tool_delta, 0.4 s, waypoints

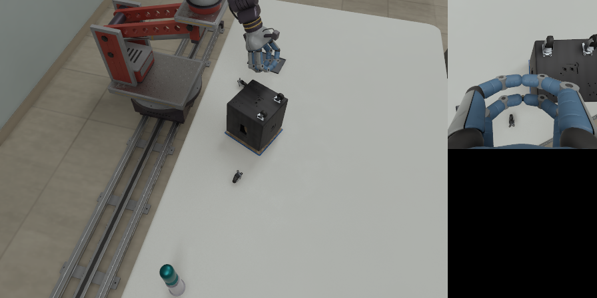R 154 786 833, 39 87 -32, -64 0 -77, 0, tips 18 -7 130, 18 6 129, -18 9 131, -18 -8 131. Base. Camera 1001, 0 84 54, 100 0 0

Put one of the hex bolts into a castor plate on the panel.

R549589514500554500500t500500500i500498499m500496498r500505498 B500500500
